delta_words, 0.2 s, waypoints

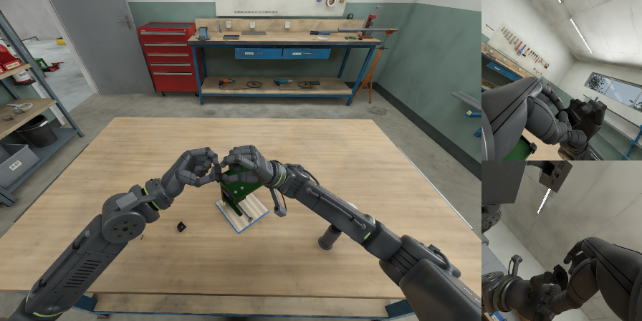R -42 273 254, -99 -2 -10, 4 -97 -25, 25, tips 13 13 91, 13 65 92, 5 36 62, -8 34 56, -17 33 50. L -42 274 268, 100 0 0, 0 34 -94, 0, tips 15 -33 90, 16 -45 91, 6 -38 53, -8 -36 47, -18 -35 42. Base. Camera 670, 0 69 72, 100 0 0

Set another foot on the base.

R left 8 down 1 near 2 tipnear 1 close 2t500502500i500497499m500500500r500500500l500500500 L right 0t501494496i501505497r500500500l500500500 B500500500
